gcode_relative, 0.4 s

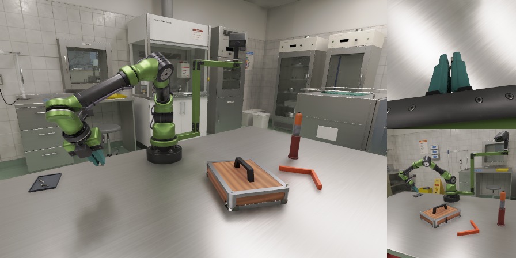R 142 -326 116, -37 43 -83, 49 84 22, 8. Camera 826 -476 386, -76 60 -25, 62 79 1

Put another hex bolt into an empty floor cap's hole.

G91 G1 X72.2 Y54.0 Z10.4 A-4.4 B-11.3 C4.2 S7.3
